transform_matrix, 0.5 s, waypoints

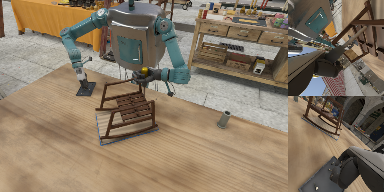R 498 -127 25, -7 17 -98, 78 62 5, 0, tips 18 35 106, 18 58 108, 7 43 74. L 549 261 252, 75 -66 -7, 66 75 3, 0, tips 36 -63 103, 20 -36 70, 6 -35 69. Base. Camera 1086 590 678, -68 -34 -65, -46 89 1
right matrix: -0.623 0.780 -0.068 0.498 0.763 0.624 0.166 -0.127 0.172 0.052 -0.984 0.025; gripper: 0.000; thumb: 0.018 0.035 0.106; index: 0.018 0.058 0.108; middle: 0.007 0.043 0.074
left matrix: -0.030 0.661 0.750 0.549 0.067 0.750 -0.658 0.261 -0.997 0.030 -0.067 0.252; gripper: 0.000; thumb: 0.036 -0.063 0.103; index: 0.020 -0.036 0.070; middle: 0.006 -0.035 0.069
base: 0.000 0.000 0.000

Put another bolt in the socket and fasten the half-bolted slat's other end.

right matrix: -0.616 0.785 -0.066 0.498 0.769 0.617 0.167 -0.127 0.172 0.052 -0.984 0.013; thumb: 0.018 0.036 0.106; index: 0.019 0.057 0.108; middle: 0.007 0.043 0.073
left matrix: -0.031 0.661 0.749 0.548 0.063 0.750 -0.659 0.262 -0.998 0.027 -0.065 0.248; thumb: 0.034 -0.065 0.102; index: 0.021 -0.046 0.055; middle: 0.006 -0.047 0.057
